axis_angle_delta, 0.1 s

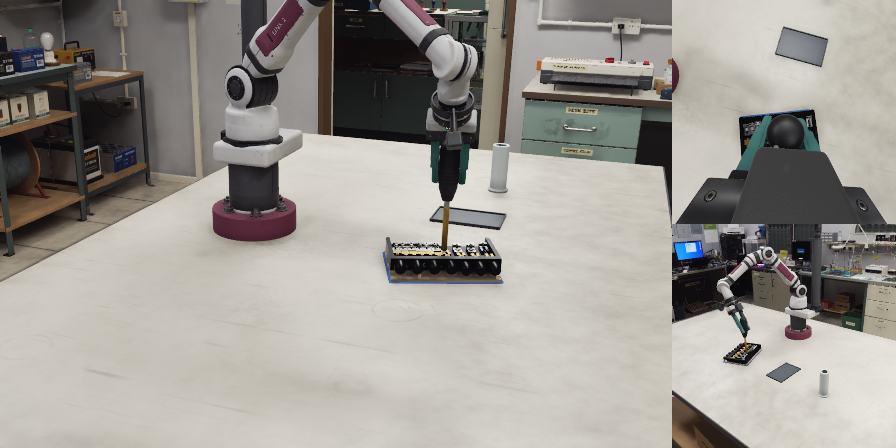R 401 -33 161, -8 46 -88, 98 18 0, 36. Camera 661 -1350 532, -32 89 -33, 94 34 1

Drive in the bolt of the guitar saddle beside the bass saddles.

position: 0.0 0.0 1.0; rotation: -0.65 -0.64 -0.42 0.2; gripper: 0.0
